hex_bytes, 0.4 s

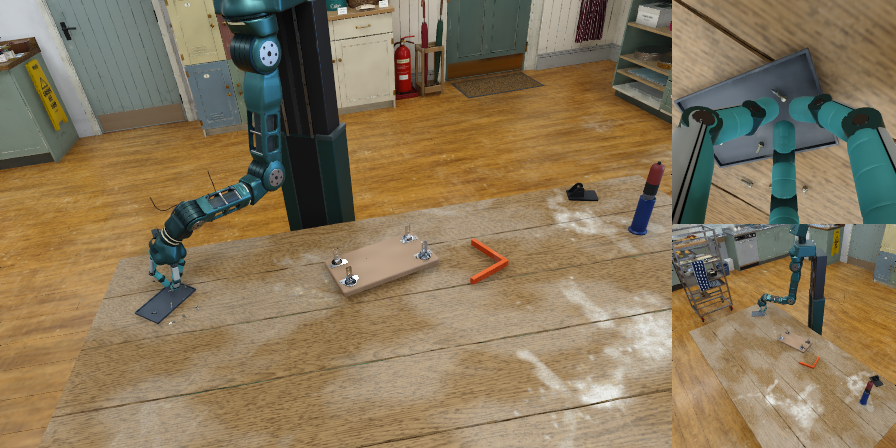R -572 833 994, -20 98 -3, 97 21 13, 11, tips 0 -14 152, 12 7 152, -11 7 152. Base. Camera 870, -6 56 82, 99 11 0

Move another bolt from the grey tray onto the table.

81777788C80B7FC7CCEDC800800800800800800800800800800800800
